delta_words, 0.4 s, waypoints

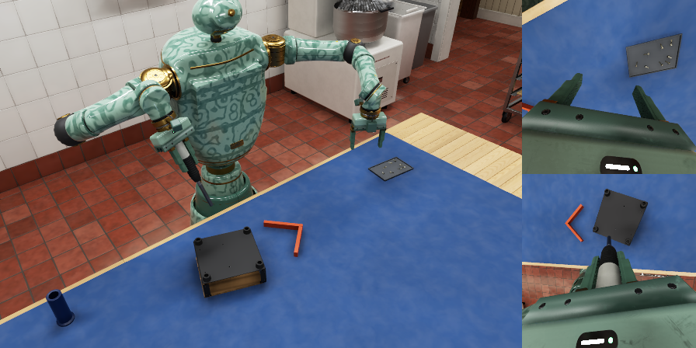R -235 681 1003, 35 92 -16, -65 11 -75, 30. L 343 856 1341, -1 100 0, 100 1 6, 91. Base. Camera 1008, -3 59 81, 100 5 0

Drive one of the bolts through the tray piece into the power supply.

R right 88 up 1 away 42 tipnear 13 ccw 34 tipleft 4 close 30 L right 84 down 38 away 23 ccw 18 open 13 B500500500
